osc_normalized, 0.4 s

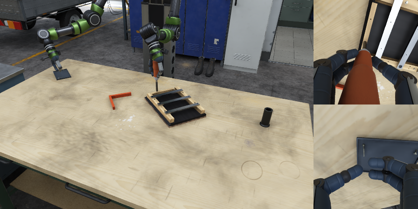R 572 -432 53, -10 11 -99, -51 -86 -4, 8, tips 0 -13 130, 12 12 130, -12 11 131. L 569 268 153, -2 0 -100, 54 84 -1, 19, tips 0 16 144, 12 -21 146, -12 -19 146. Base. Camera 1759 776 764, -78 -33 -53, -39 92 0

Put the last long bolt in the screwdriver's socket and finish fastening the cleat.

[0.000, 0.000, 0.000, 0.000, 0.000, 0.000, 0.88, 0.000, 0.000, 0.000, 0.000, 0.000, 0.000, 0.000, 0.000, 0.000, -0.002, 0.005, -0.053, 0.000, 0.000, 0.000, 0.94, 0.000, 0.000, 0.000, 0.000, 0.000, 0.000, 0.000, 0.000, 0.000, 0.000, 0.000, 0.000]
